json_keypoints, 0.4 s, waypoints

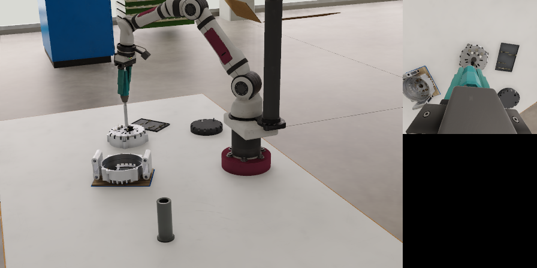R 328 -368 977, 11 -12 -99, -75 -66 0, 31. Camera 748 1583 1561, -32 -87 -36, -93 36 -2
{"arm": {"points": [315.0, -354.2, 1095.3, 347.3, -351.4, 977.0, 309.1, -385.0, 976.7]}}

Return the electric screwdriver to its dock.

{"arm": {"points": [316.4, -361.0, 1103.4, 336.8, -368.5, 985.0, 321.7, -381.6, 984.9]}}
